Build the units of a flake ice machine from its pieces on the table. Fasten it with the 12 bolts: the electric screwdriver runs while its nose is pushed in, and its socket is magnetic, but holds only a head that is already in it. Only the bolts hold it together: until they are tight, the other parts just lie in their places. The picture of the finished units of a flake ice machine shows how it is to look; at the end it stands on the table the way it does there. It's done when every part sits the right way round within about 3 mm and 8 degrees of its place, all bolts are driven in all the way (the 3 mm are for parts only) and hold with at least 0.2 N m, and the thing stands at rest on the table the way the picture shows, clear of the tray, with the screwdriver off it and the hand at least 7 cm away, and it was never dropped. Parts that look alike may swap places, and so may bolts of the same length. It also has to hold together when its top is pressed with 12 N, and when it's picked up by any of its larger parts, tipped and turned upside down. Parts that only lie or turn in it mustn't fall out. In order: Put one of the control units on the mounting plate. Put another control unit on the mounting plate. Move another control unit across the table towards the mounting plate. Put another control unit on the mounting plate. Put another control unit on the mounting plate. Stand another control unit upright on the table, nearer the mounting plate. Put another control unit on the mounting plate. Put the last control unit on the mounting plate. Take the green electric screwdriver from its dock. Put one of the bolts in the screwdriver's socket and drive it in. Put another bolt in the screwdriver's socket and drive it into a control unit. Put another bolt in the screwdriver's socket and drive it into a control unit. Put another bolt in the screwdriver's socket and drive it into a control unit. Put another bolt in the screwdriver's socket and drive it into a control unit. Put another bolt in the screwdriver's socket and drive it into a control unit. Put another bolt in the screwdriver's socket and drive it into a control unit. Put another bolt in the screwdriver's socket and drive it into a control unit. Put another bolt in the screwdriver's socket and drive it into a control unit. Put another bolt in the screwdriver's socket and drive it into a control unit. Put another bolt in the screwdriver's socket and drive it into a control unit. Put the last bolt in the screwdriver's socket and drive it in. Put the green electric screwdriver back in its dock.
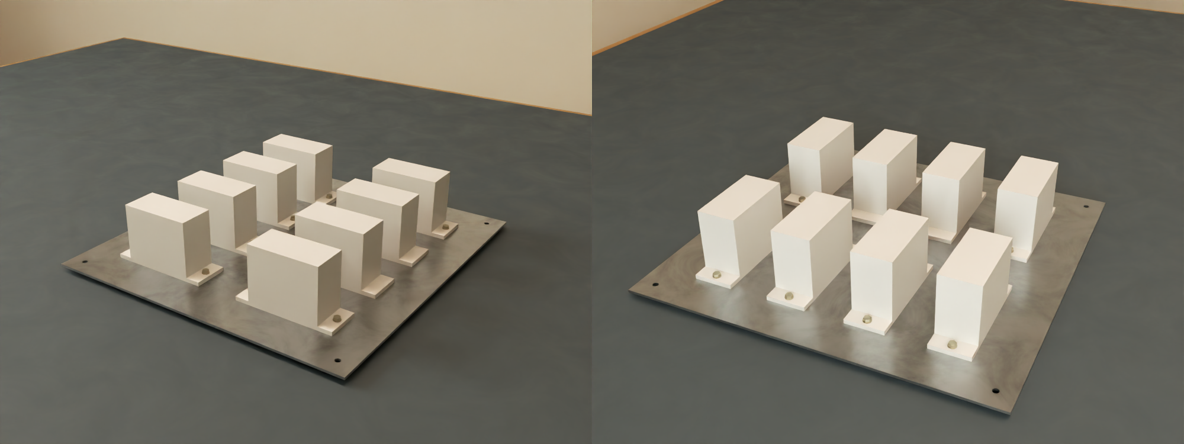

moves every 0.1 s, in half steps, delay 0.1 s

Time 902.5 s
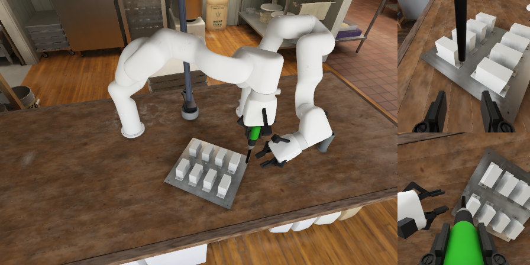C546 R550645389500600492400500492034e455597439 L569689394414548480478500597049e591584474

R472488471500468500500 L551426514493502533500
R472492474500466500500 L545436513493502536500
R470498475500466500500 L537448509493502536500
R469498473500468500500 L534454504493500536500
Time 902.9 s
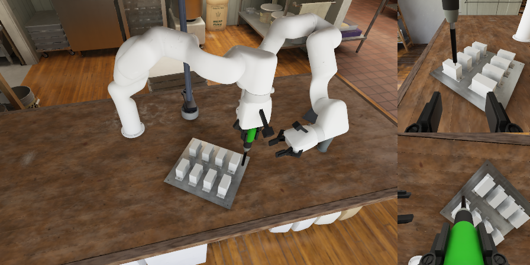C546 R545644383502600492405499468034e450595437 L579674397406526479478500598055e596585477

R468498472500468500500 L526464505493502533500
R470500475500464500500 L521472504494500528500
R469498473500464500500 L515478503496500521500
R468496469500466500500 L511484501497500515500
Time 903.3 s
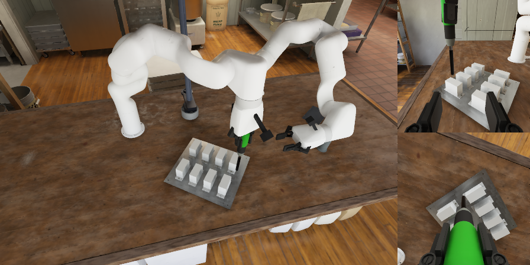C546 R538644377504600493417499445034e445591437 L585667398403505478478500598055e604589475

R470498470502468499500
R470498475500466500500 L500498500
R466498473500466500500
R468498475500466500500 L502500499
